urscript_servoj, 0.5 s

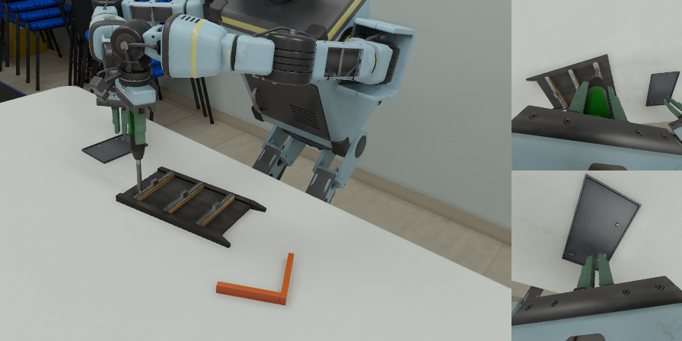R joints 113 65 -91 125 -99 85 -156, 419 -293 803, 0 0 -100, 60 -80 0, 9. L joints 133 0 -96 62 103 -90 42, 575 -35 934, 0 0 -100, -33 -94 0, 31. Torso joints 341. Base. Camera 1242 784 1461, -70 -51 -50, -63 77 8
servoj([1.9664, 1.1364, -1.5923, 2.1795, -1.7232, 1.4752, -2.7295]) # right
rq_move(235) # right
servoj([2.3257, -0.0041, -1.6827, 1.0787, 1.8034, -1.5667, 0.7336]) # left
rq_move(183) # left
set_torso([0.341])
set_base([0.000, 0.000, 0.0000])

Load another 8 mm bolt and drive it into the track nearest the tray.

rq_move(234) # right
servoj([2.3178, -0.0035, -1.6815, 1.0797, 1.7959, -1.5636, 0.7339]) # left
rq_move(255) # left
